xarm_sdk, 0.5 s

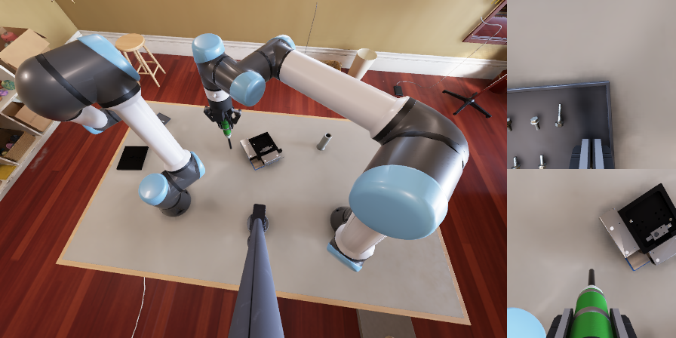R 319 168 318, 2 0 -100, 0 -100 0, 31. L 477 722 28, 1 0 -100, -88 47 -1, 2. Camera -100 7 842, 42 5 -91, 12 -99 0
right.set_servo_cartesian([319.3, 168.0, 317.9, -179.8, -1.3, -0.1])
right.set_gripper_position(309)
left.set_servo_cartesian([476.9, 722.4, 28.1, -179.4, 0.6, -118.3])
left.set_gripper_position(19)

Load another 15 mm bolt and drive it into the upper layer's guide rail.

right.set_servo_cartesian([319.3, 168.0, 313.4, -179.9, -1.2, -0.1])
right.set_gripper_position(3)
left.set_servo_cartesian([477.0, 721.3, 34.1, -179.3, 0.5, -118.3])
left.set_gripper_position(7)
